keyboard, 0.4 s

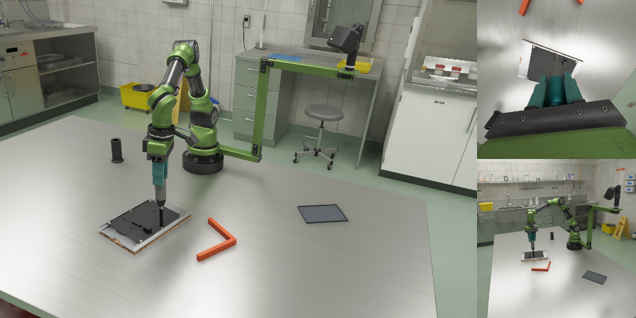R -182 507 880, -5 100 0, -7 0 -100, 31. Camera 703, 3 44 90, 100 -7 0

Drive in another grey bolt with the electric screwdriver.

> f2 s2 x31
